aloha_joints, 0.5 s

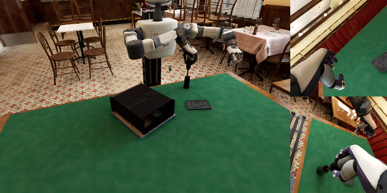R joints 91 11 -82 120 68 -74 51, 357 126 966, -2 -4 -100, 50 87 -4, 26, tips 15 23 124, 24 62 125, 7 64 126, -10 43 56, -22 42 51. L joints 50 79 -45 119 66 -39 24, 562 300 986, 38 -17 -91, -85 33 -42, 25, tips 16 -18 107, 16 -73 108, 6 -43 75, -10 -40 66, -21 -39 60. Torso joints 617. Base. Camera 1361 -492 1441, -80 22 -55, 29 96 -4
[0.868, 1.381, -0.790, 2.076, 1.151, -0.675, 0.424, 0.26, 0.016, -0.018, 0.107, 0.016, -0.073, 0.108, 0.006, -0.043, 0.075, -0.010, -0.040, 0.066, -0.021, -0.039, 0.060, 1.588, 0.195, -1.428, 2.090, 1.195, -1.289, 0.893, 0.27, 0.015, 0.023, 0.124, 0.024, 0.062, 0.125, 0.007, 0.064, 0.126, -0.010, 0.043, 0.056, -0.022, 0.042, 0.051, 0.617, 0.000, 0.000, 0.000]

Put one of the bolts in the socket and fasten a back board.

[0.906, 1.203, -0.877, 1.980, 1.280, -0.761, 0.204, 0.06, 0.017, -0.032, 0.106, 0.018, -0.059, 0.108, 0.006, -0.043, 0.075, -0.010, -0.040, 0.066, -0.021, -0.039, 0.059, 1.675, 0.267, -1.357, 2.060, 1.276, -1.384, 0.978, 0.11, 0.017, 0.046, 0.117, 0.022, 0.049, 0.121, 0.005, 0.051, 0.120, -0.010, 0.043, 0.056, -0.022, 0.042, 0.051, 0.619, 0.000, 0.000, 0.000]
